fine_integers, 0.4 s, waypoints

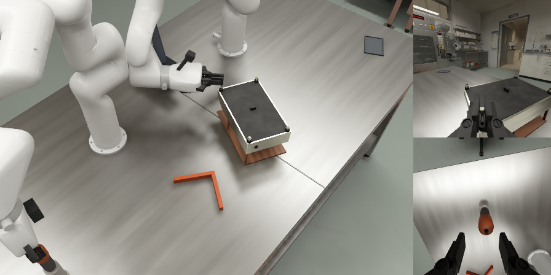R 340 -718 246, 0 0 -100, -99 16 0, 55. L 245 9 163, 79 62 0, 62 -79 0, 8. Camera 857 -725 1065, -41 46 -79, 74 67 0
33962,-71779,24557,-20287,23919,-1,5522,24518,862,16337,-18346,-6334,-18417,792

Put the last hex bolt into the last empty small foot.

33967,-71777,24561,-20287,23916,1,5521,24503,873,15551,-18355,-6333,-18415,0
